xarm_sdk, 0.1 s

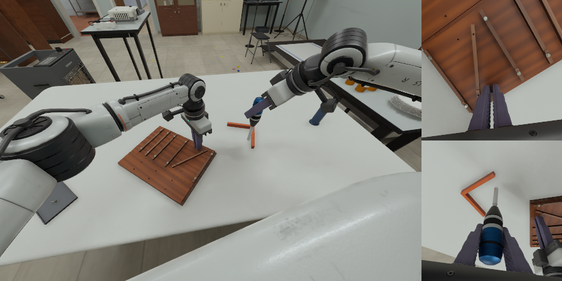R 461 -299 186, 51 18 -84, -33 94 0, 37. L 496 -99 36, 0 0 -100, 96 27 0, 6. Base. Head -20 50. Camera 143 -26 498, 60 -22 -77, -34 -94 0
right.set_servo_cartesian([461.1, -299.4, 185.9, -180.0, 33.0, -160.7])
right.set_gripper_position(247)
left.set_servo_cartesian([496.1, -99.0, 36.2, -179.8, -0.2, 105.9])
left.set_gripper_position(40)
base.move(0.0, 0.0, 0.0)
head.move(-19.9, 50.1)

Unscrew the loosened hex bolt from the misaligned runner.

right.set_servo_cartesian([460.6, -299.2, 186.7, -180.0, 33.0, -160.7])
right.set_gripper_position(182)
left.set_servo_cartesian([496.0, -99.0, 36.0, -179.8, -0.2, 132.4])
left.set_gripper_position(0)
base.move(0.0, 0.1, 0.0)
